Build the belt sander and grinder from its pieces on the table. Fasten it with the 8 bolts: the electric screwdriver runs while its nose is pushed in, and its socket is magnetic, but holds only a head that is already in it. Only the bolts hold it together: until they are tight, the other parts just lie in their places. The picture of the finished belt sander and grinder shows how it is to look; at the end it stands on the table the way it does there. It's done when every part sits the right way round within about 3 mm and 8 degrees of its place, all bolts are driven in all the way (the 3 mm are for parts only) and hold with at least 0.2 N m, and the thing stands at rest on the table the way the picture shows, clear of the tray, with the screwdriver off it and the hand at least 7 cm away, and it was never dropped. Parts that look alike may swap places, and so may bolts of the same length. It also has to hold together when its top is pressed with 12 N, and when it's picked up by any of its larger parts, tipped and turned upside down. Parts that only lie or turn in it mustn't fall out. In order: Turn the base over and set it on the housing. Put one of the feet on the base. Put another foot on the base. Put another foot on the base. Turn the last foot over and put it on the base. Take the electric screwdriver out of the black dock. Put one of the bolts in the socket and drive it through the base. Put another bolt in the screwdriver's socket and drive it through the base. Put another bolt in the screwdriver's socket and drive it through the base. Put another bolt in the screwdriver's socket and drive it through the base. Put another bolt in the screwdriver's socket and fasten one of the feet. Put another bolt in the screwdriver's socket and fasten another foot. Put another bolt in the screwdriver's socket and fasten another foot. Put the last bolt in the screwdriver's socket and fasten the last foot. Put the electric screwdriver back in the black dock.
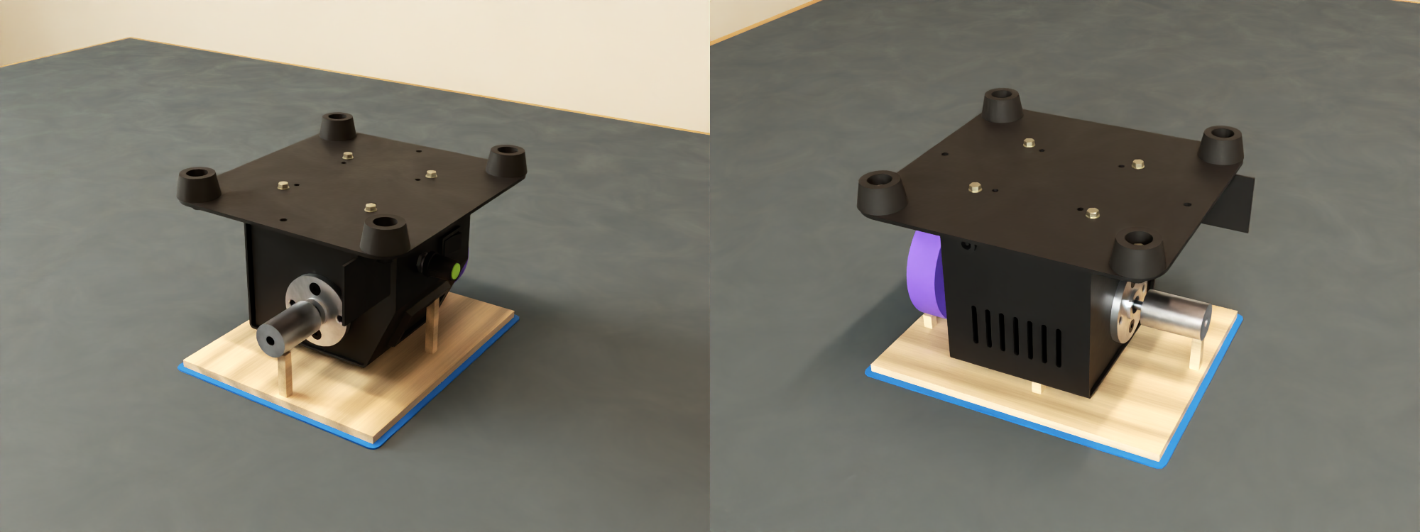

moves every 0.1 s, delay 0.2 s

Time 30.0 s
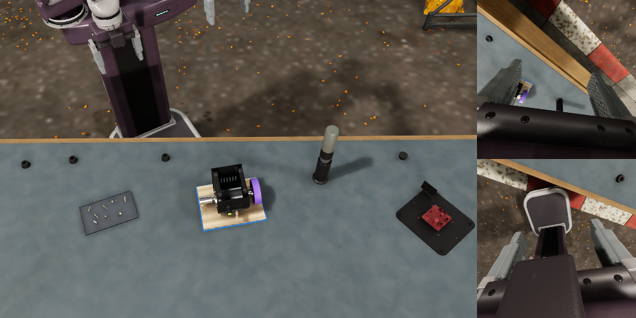C553 R423698485500600500414500450094e390591519 L495681512500600500586500551094e466590566

R499499501 L499499501
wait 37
B500501499
B503505497
B507511492
R502500500 B511519487
L504501500 B515526482
B519533478
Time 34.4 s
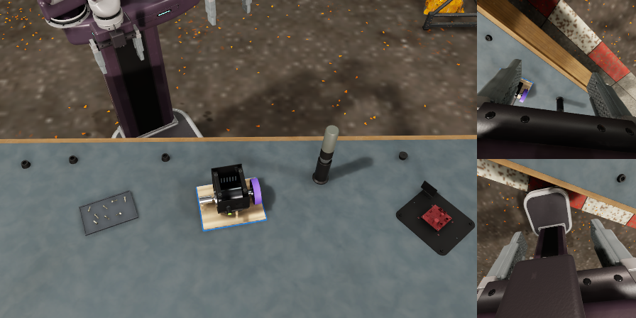C553 R425698484501600500413501451094e392591520 L496681511500600500587500549094e469590565

B522539474
B525544469
B529549466
B531553464
B533556461
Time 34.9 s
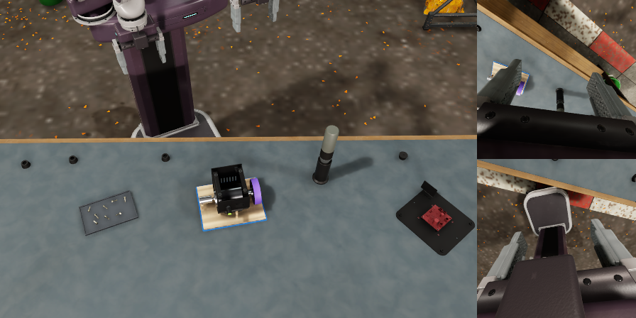C553 R441698483501600500408501460094e409591521 L515681502500600500592500540094e490590559

B535558459
B536560459
B536560459
B536559458
B535558459
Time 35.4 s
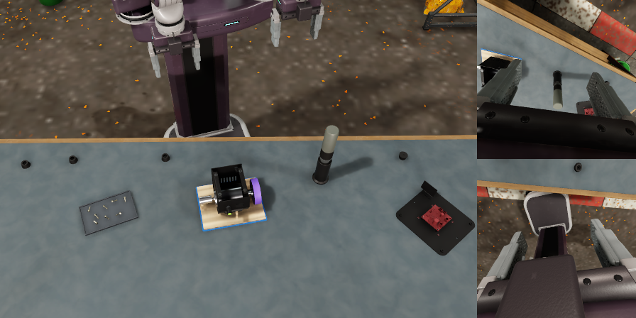C553 R464698477500600500403500474094e438591520 L540681486500600500597500526094e523590546

B533557461
B531554463
B529549466
B527545469
B524540472
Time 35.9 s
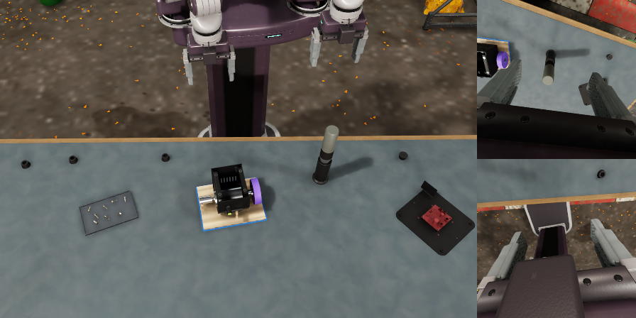C553 R486698469500600500401500489094e466591515 L562681465500600501599500511094e555590527

B520534476
B515527481
B511521486
B508514491
hold
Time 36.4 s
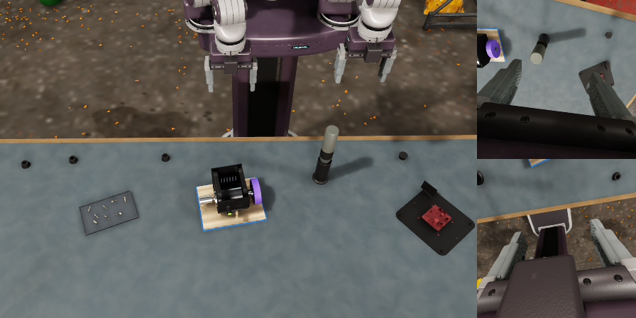C553 R498698461500600500400500498094e484591509 L574681451500600501600500502094e573590513

hold
hold
hold
hold
hold
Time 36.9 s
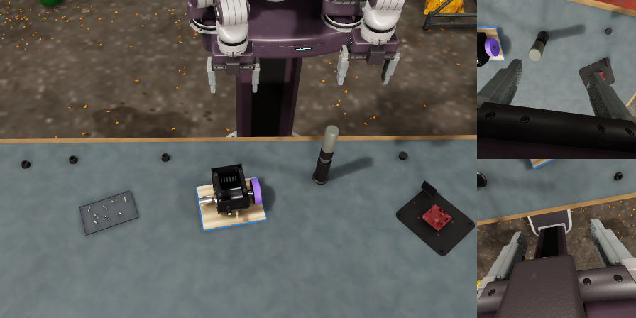C553 R499698461500600500400500499094e487591508 L574681450500600500600500501094e576590510

hold
hold
hold
hold
hold
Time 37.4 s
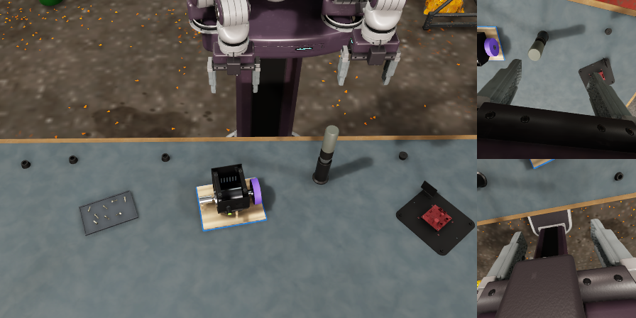C553 R499698461500600500400500499094e487591507 L575681449500600501600500501094e576590510

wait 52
L503503499500499500500
L509510496500497500500
L516518491500494500500
L523526487500492500500
L528531483499490500500
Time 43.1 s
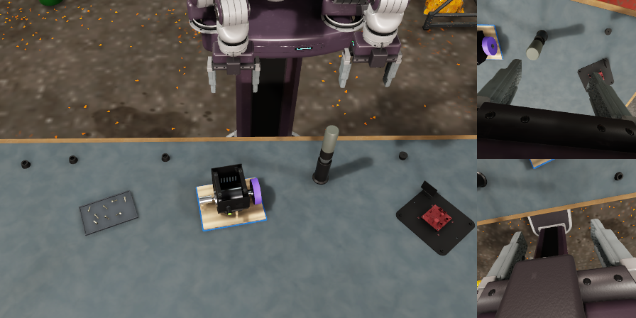C553 R499698461500600500400500499094e487591508 L576683449500600501600500503094e577591508

L530532481499490499500
L530532481499490499500
L530532482499489499500
L529532482499489499500
L529531482499490499500
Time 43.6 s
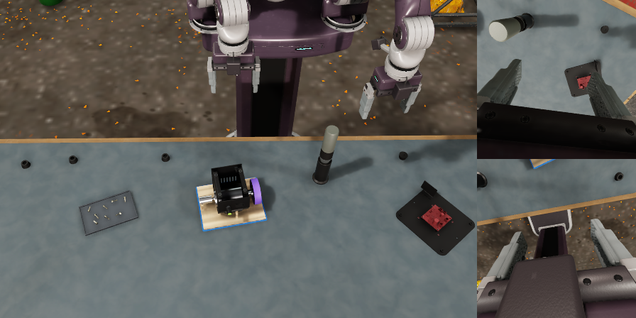C553 R499698461500600500400500499094e487591508 L591700439499600501598500521094e583598492

L529531483499490499500
L529532483499489499500
L529532482499489500500
L530532482499490500500
L530533483499490499500
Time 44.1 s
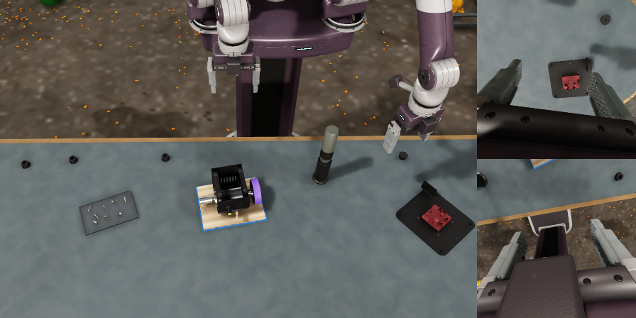C553 R499698461500600500400500499094e487591508 L607718429500600501592500540094e593612476

L530533483499490499500
L527530484499490499500
L523524486499492499500
L519518489499494499500
L514513493499495499500
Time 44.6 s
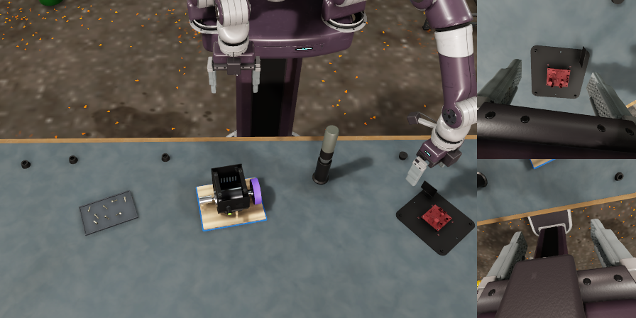C553 R499698461500600500400500499094e487591508 L623736420499600501583500556094e604630465

L508507496499497499500
L503502498
hold
hold
hold
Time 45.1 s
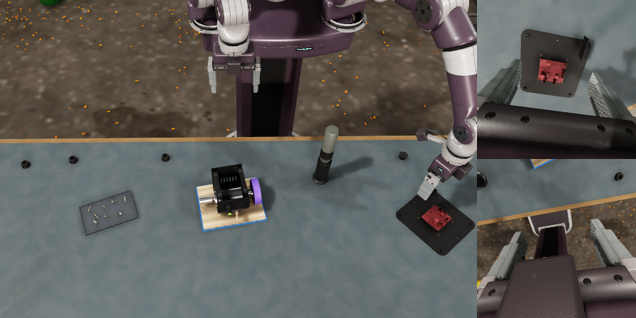C553 R499698461500600500400500499094e487591508 L630743416499600501578500562094e608639462

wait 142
L500502499500499500488
L503509495
L506517490
L510526486
L512530485
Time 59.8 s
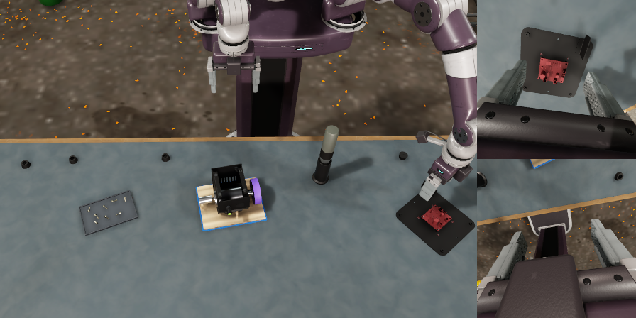C553 R499698461500600500400500499094e487591508 L631745415500600501578500563082e608641461

L511530487
L507526491
L503521497
L500517500
L499514500
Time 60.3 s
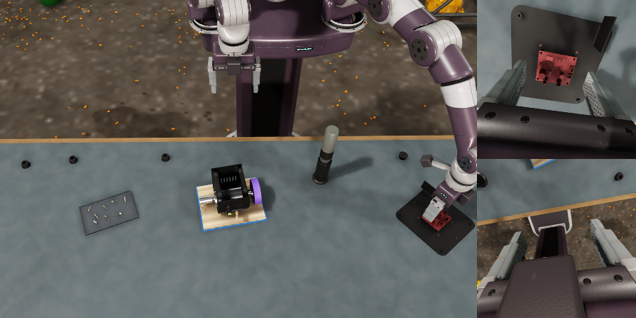C553 R499698460500600500400500499094e487591508 L636760408499600502578500563082e612662457

L499512500
L499511500
L500509501
hold
L499499501499500499460
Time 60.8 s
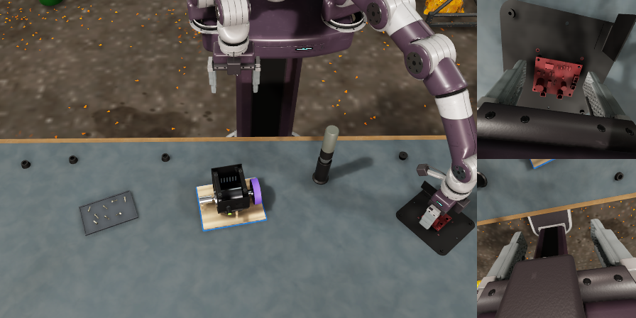C553 R499698461500600500400500499094e487591508 L636768407500600501578500563082e612670457

L499498501499500500460
L499499501500500500460
L499499501500500500490
L499499501500500500490
L499499501500500500490
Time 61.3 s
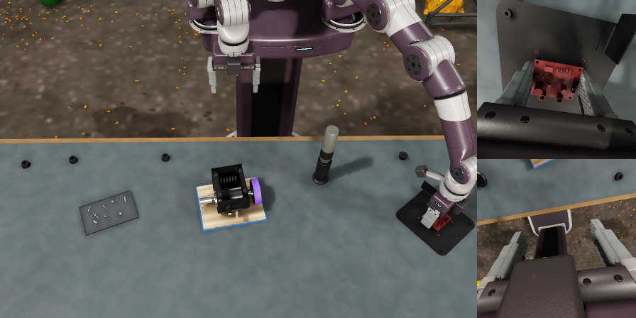C553 R499698461500600500400500499094e487591508 L636770407500600501578500563062e612671457

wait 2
R499499496498501499460 L499496501
R499499485492502498460 L499490500
R497499472484503497460 L499480500
R494499459477504495468 L497470501
R491498452473505495500 L492465503500499500500
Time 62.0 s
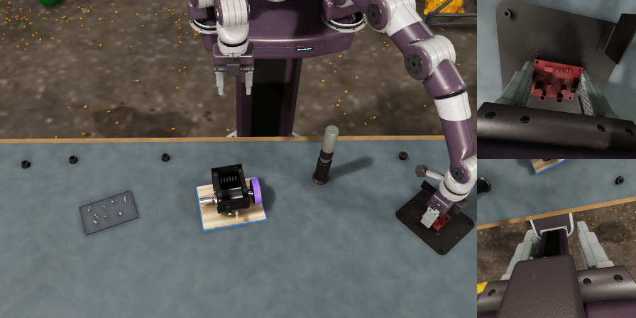C553 R499698457502600495400502501054e487591508 L636769407500600501578500563062e612669457

R488497450471506496500 L485461505500498500500
R486497451470505497500 L478459506500497500500
R482496453469501500500 L473457508500496500500
R480495458470496505500 L470458508500495500500
R483494467473490510500 L468460508501495500500
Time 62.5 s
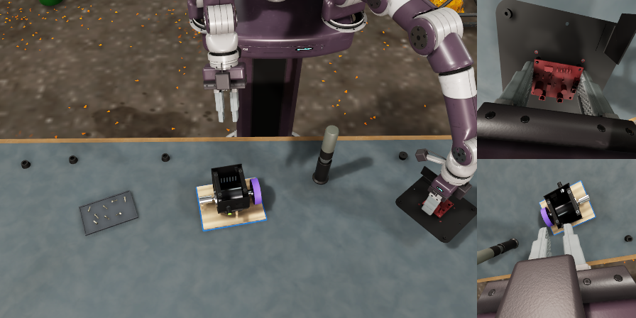C553 R495698432506586450401511507022e485593503 L630751409500600500576500565062e608650458

R491494477478485513500 L467462509501496500500
R502496487483480514500 L467461510500496500500
R510497494486477515500 L466462511500496501500
R513497498487476514500 L465463511500496501500
R515497500488475514500 L464464511501497500500
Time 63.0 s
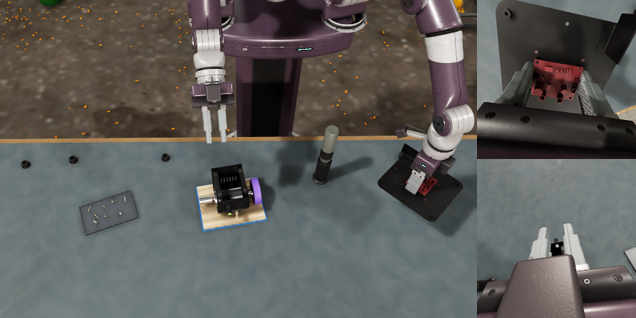C553 R490696415510559420402493482022e483600493 L614731413501600500570500571062e597628464

R515498502487475514500 L462466511501497500500
R515499504486476513500 L461468511500496500500
R516499507485477512500 L461469511500497501500
R516498509484477512500 L462470512500497501500
R516497511483477512500 L461471513500497500500
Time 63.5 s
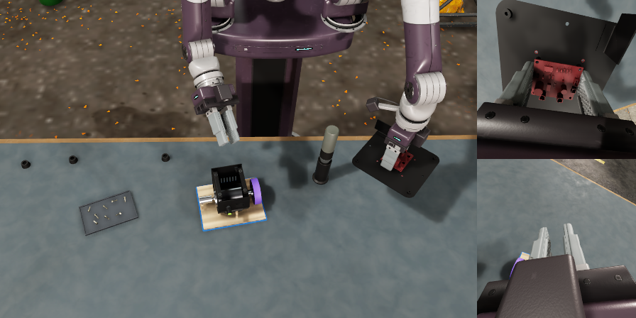C553 R498695415534545417425459448022e479605487 L594713419501600500565499576062e585613473

R516498513483477511500 L459473513500498500500
R515499515482478510500 L456476513500498501500
R514500517481478509500 L455479514500498501500
R513500520480479508500 L455482514500498500500
R512498522479479507500 L456485515501498500500
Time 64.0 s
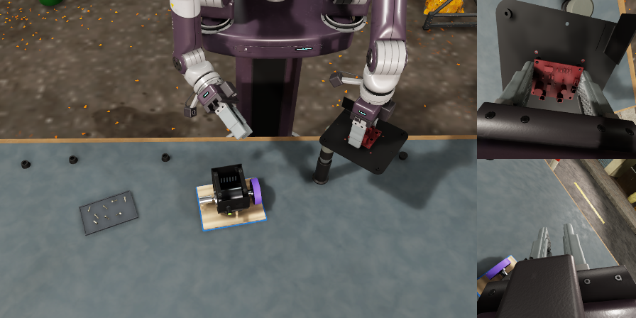C553 R506695420559530425462428441022e475611482 L572700425500600500561500579062e575603483

R511498525478479506500 L459488513
R510499527478480505500 L463491511500499501500
R509499528478481504500 L467494510
R507499527478483503500 L472497509500499501500
R504499525481485502500 L478498507
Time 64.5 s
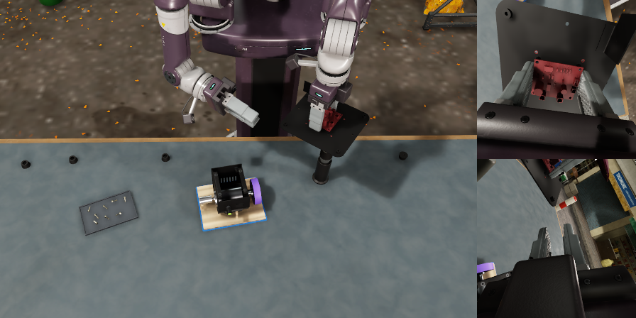C553 R512695432582513444492406466022e468620478 L549693432501600501558499581062e565600489

R502499521485488501500 L483498505500499500500
R502500517489491500500 L487498504
R502500512492494500500 L492499503
L497498502
hold
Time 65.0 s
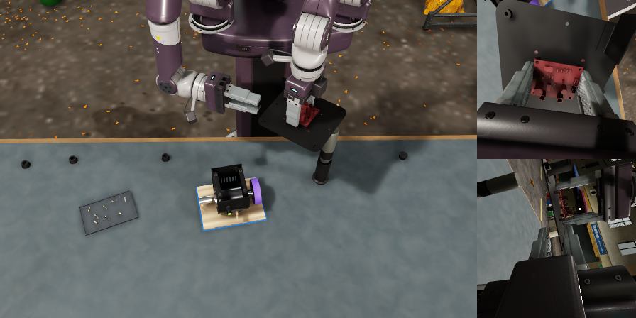C553 R514695444593502464500400497022e464626476 L537693435501600501557499582062e560601490

hold
hold
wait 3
B500499500
B500493500
B500482500
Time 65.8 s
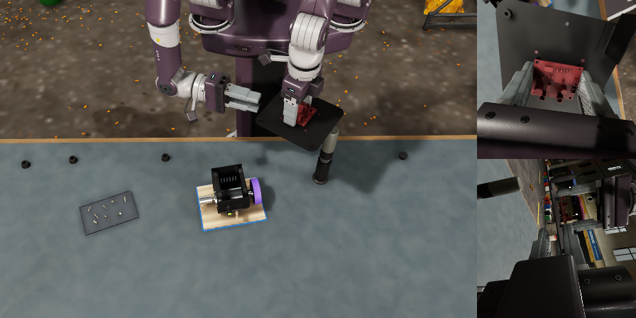C553 R514695445594500466500400500022e463627476 L536693435500600501557499582062e560601490

B500469501
R495499502 B500457501
L494498501 B500448501
B499442501
B499438501
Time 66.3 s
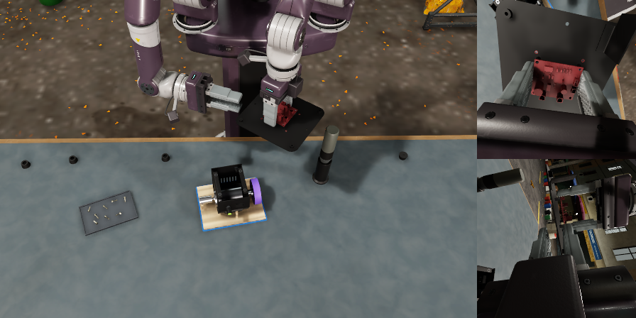C553 R500695445594501466501400500022e451627476 L522693435500600501557499582062e547601490

B500438501
B500441501
B500447500
B500455500
B500466500
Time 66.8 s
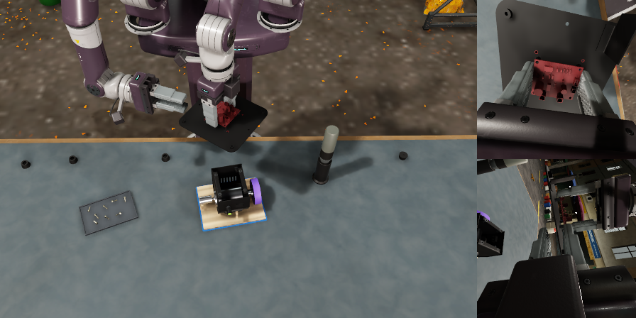C553 R466695445594500466500400500022e418627475 L488693434501600501556499583062e515601489

B499478501
B499491500
hold
hold
hold
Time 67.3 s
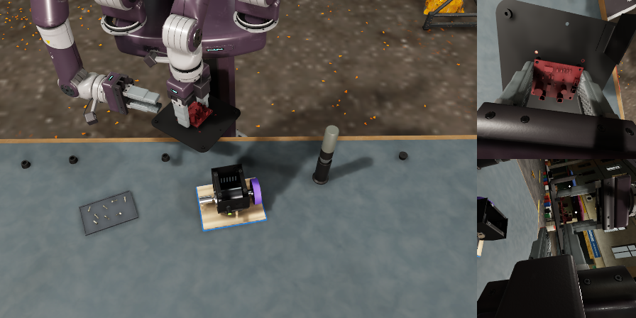C553 R453695445594500466500400500022e403627475 L475693435501600501556499583062e499601489

hold
hold
hold
hold
hold
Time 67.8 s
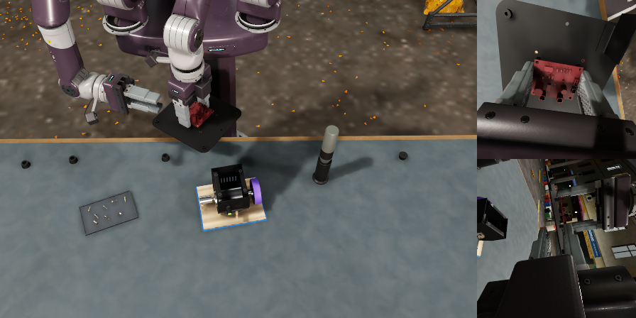C553 R453695445594500466500400500022e403627475 L475693434501600501556499583062e499601489

hold
hold
hold
hold
hold
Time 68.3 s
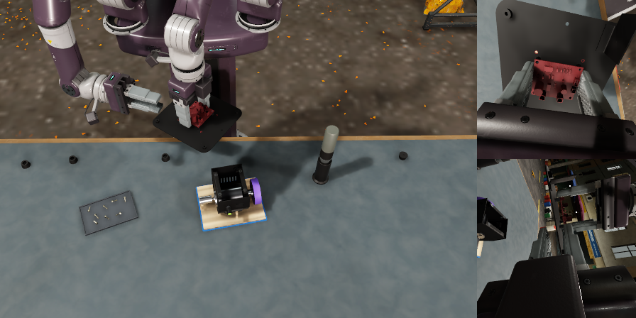C553 R454695445594500466500400500022e403627475 L476693434501600501556499583062e499601489

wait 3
R505499500
R513499497
R518500495
R519500496
R517500496
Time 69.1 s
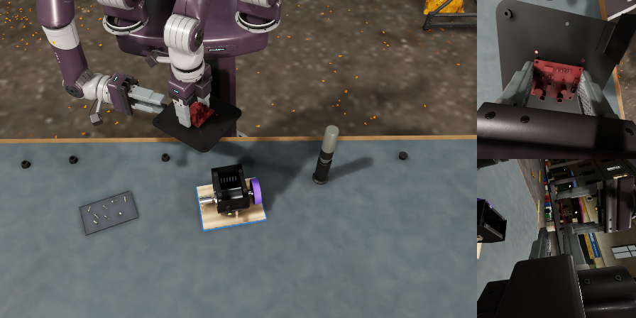C553 R457695443594500467500400500022e405627475 L476693435501600501556499583062e499601489

R513499497
R508499498
R504499500
R501499501
hold
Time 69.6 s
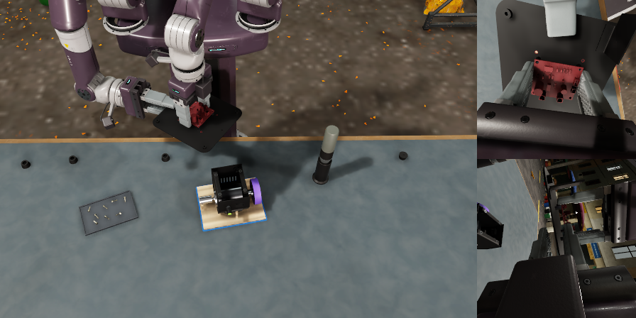C553 R464695441594500467500400500022e411627473 L476693435500600501556499583062e499601489

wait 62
R501499504
R501500505
R501499504
hold
hold
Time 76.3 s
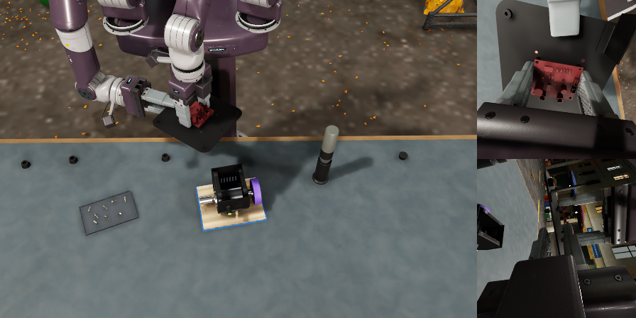C553 R464695442594500466500400500022e411627473 L476693435500600501556499583062e499601489

R501500501500500500478
hold
R500499501
hold
L501498501
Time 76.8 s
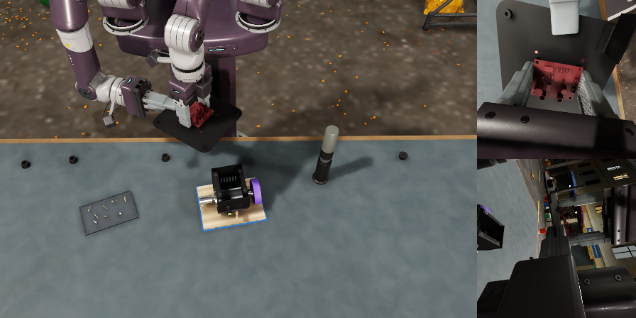C553 R464695442594500466500400500002e411627473 L476693435500600501556499583062e499601489

hold
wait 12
L501499502500500499532
hold
hold
L500499501
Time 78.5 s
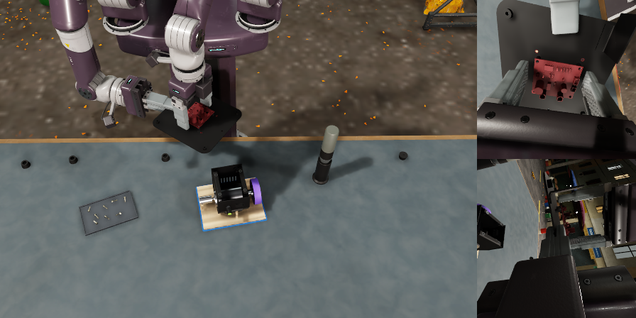C553 R464696442594502466501400499002e411627473 L476693435500600501556499583091e499601489

R500498503501500498500
R497499505505500497500
R493500509511500496500
R490503513517500495500
R487508515522501496500 L502499501500502500500
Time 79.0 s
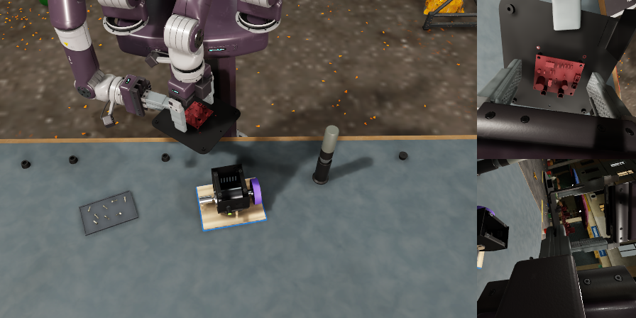C553 R463696443594502466500400493002e411627473 L476693434501600501556499583094e499601489

R483514518528502497500 L504498500500506500500
R481520520533504499500 L508501498499512500500
R481526520535506501500 L513511496499520500500
R482529519535507502500 L517521495499525500500
R481530517534508502500 L518524494500528500500
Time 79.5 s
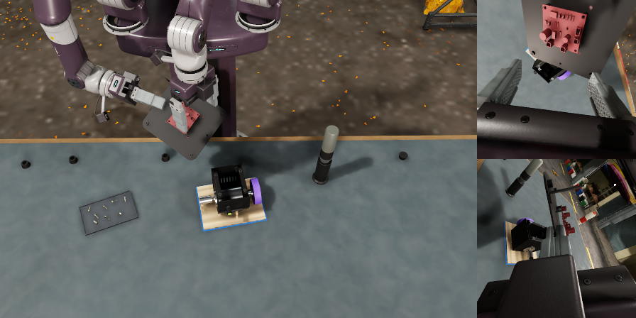C553 R454704452592518466496417444002e402625475 L478694433501600500567499574094e500601489

R481529516534510502500 L518524493499529500500
R481526515534513502500 L519524493499529500500
R484521514533515500500 L519523494499528500500
R489515511532516496500 L518522494499528500500
R494510507531516492500 L517521494499526499500
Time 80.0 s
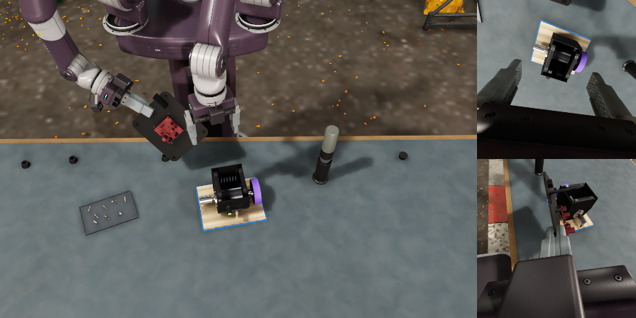C553 R443720461584545470483469407002e393625477 L488708429500600500596500529094e502606482

R499505503530517488500 L515518495499522499500
R504503500528517484500 L511515496499518500500
R508503499526516480500 L508511498499513500500
R510503498524514477500 L506506499499508499500
R510503498524512476500 L503502500
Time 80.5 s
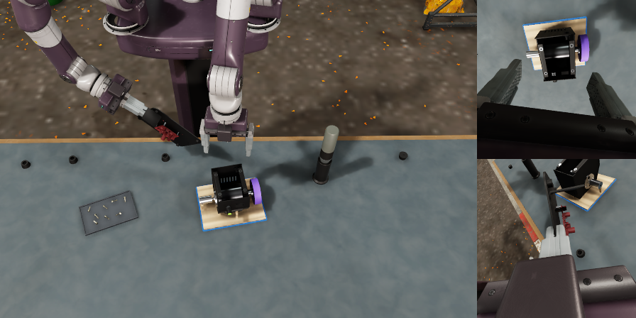C553 R441725462584545471455530416002e388629474 L495718426500600499599500487094e505612476

R510503499524510475500
R508503499524509474500
R506502499523507475500
R504502501522505478500
R503501501521503481500
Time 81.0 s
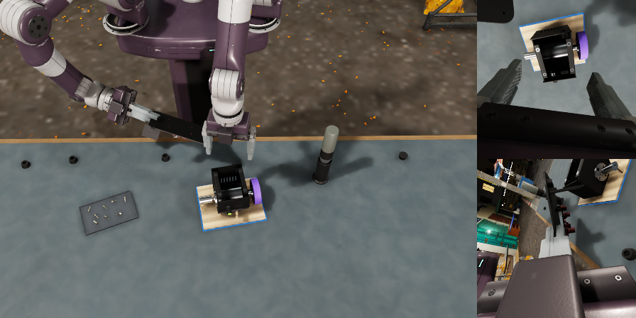C553 R446728461593517467468581452002e383649467 L496720426501600498598499482094e505613475

R502500501520502484500
R501500501518501488500
R501499501514500491500
R501498501511500493500
R501498501509501494500
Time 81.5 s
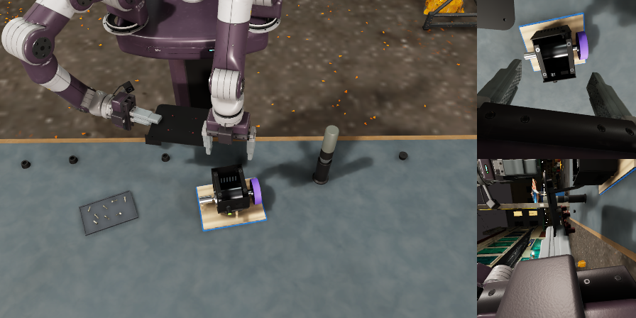C553 R447729461594503466493599488002e381662464 L496720426501600498598499482094e505612475

R500498501506501496500
hold
R501498502
hold
R501498501
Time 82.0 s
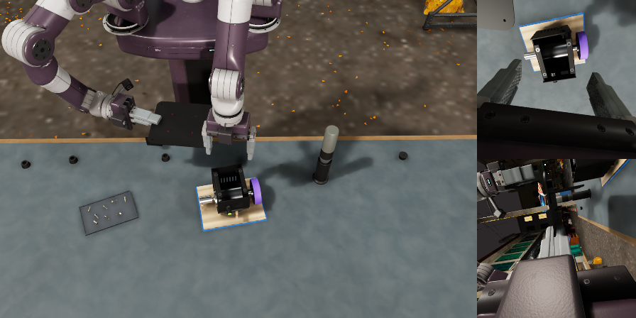C553 R447729461594501466499600500002e381663464 L496720426501600498598499482094e505613475

hold
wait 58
R504498497500499498500
R508498492500498498500
R513498486499497499500
R517499480499496499500
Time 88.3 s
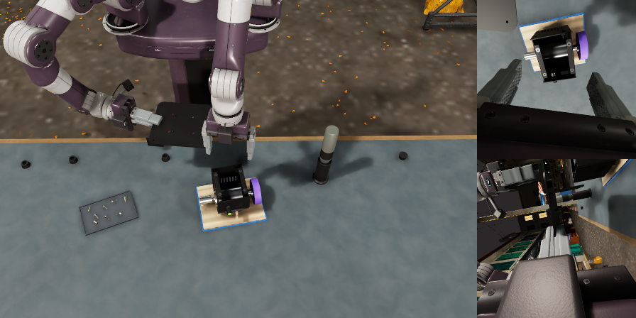C553 R448729459594501467499600500002e382663463 L496720426501600498598499482094e505613475

R521499474500495498500
R525499469500495499500
R528499466500494499500
R530500464499493498500
R529500464499494498500
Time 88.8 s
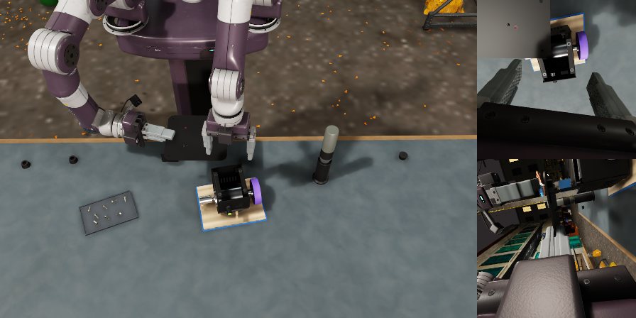C553 R459730445597501475499600500002e398661454 L496720426501600498598499482094e505612475

R527499465500495499500
R524499467500495499500
R521500471500495499500
R517500475500496499500
R514499480499497499500
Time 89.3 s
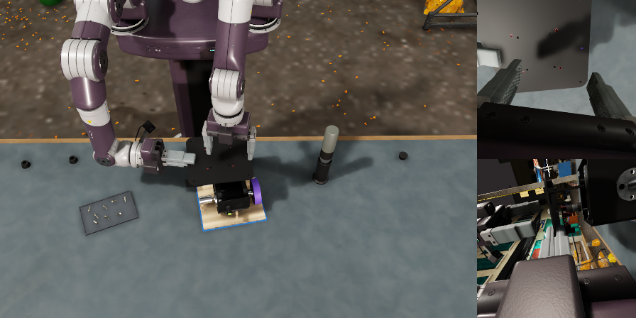C553 R474730426599499488501600500002e416663449 L496720426501600498598499482094e505612475

R511500485499498498500
R508501489500499498500
R505503493
R502506498
R500505501
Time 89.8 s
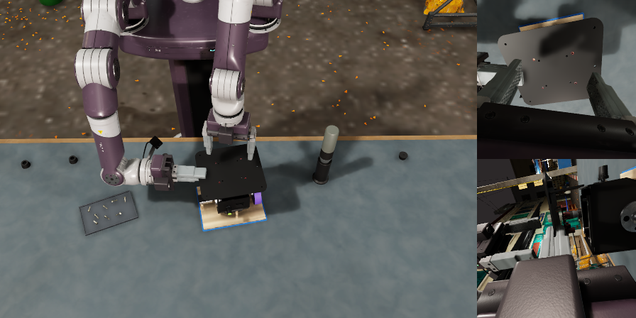C553 R481732417600499493501600500002e422668448 L496720426501600498598499482094e505612475

hold
hold
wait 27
R499499501500499499500
R498501502500499500500
R497503503499499501500
